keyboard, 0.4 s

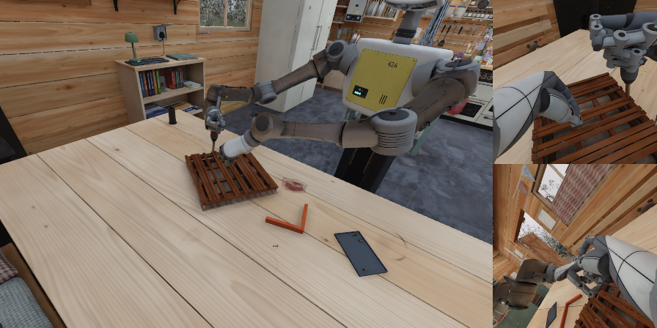R -30 379 782, 79 6 -61, -61 -10 -79, 0, tips 25 83 120, 25 83 98, 6 41 71, -12 35 66. L -24 492 726, -8 89 44, 92 -10 39, 0, tips 19 -47 122, 20 -57 123, 7 -47 74, -11 -45 66. Base. Camera 605, 5 57 82, 100 -9 0

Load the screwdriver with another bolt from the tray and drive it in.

R> a8 r16 w35 k10 l2
